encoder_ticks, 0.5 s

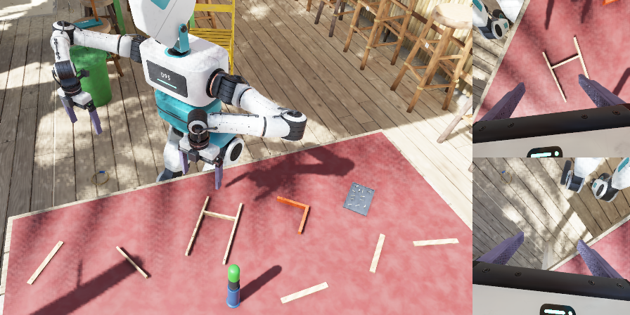R joints 112 55 -101 115 105 -91 53, 400 -236 218, 0 0 -100, -11 99 0, 128. L joints 117 77 -103 127 103 -97 57, 336 320 217, 0 -1 -100, -11 99 -1, 128. Torso joints 332. Base. Camera 949 898 1186, -57 -40 -72, -59 81 1
3327,2674,894,3360,3240,1012,2648,128,3384,2923,880,3497,3225,944,2697,128,332,0,0,2048

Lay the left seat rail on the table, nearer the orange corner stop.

3339,2646,878,3346,3247,1025,2639,128,3389,2949,884,3512,3223,927,2707,128,331,0,0,2250
